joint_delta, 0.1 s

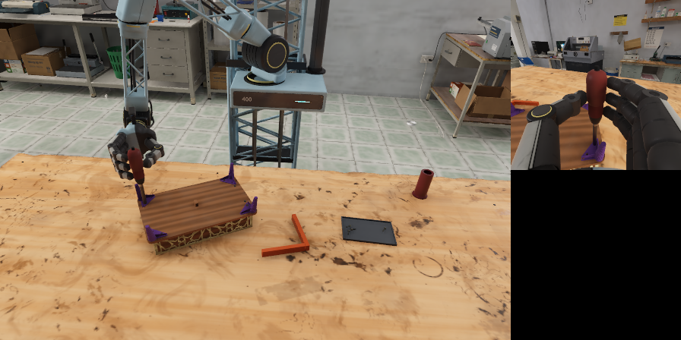R joints 48 49 -7 124 107 92 -80, 608 -315 195, 94 34 -3, 34 -94 -3, 29, tips 0 -26 175, 30 25 177, 0 26 178, -30 24 178. Torso joints 483. Camera 1359 60 702, -83 -6 -56, -8 100 2

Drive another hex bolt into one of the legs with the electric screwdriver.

R500502500500500499499485t500518493i500489497m500489497r500489497
